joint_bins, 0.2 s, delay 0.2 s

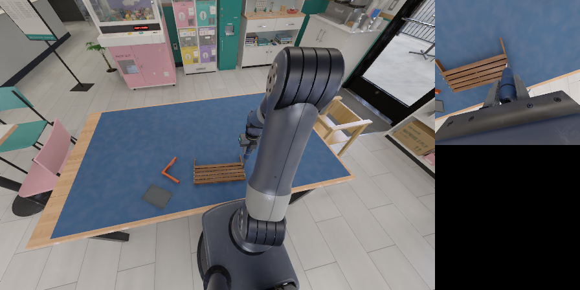R joints 18 31 108 0 41 -11, 403 -107 205, 0 0 -100, -11 -99 0, 30. Torso joints 578. Base. Camera 13 138 836, 59 -12 -80, -20 -98 0

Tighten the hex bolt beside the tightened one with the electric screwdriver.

128 129 128 128 127 128 0 128 128 128 128
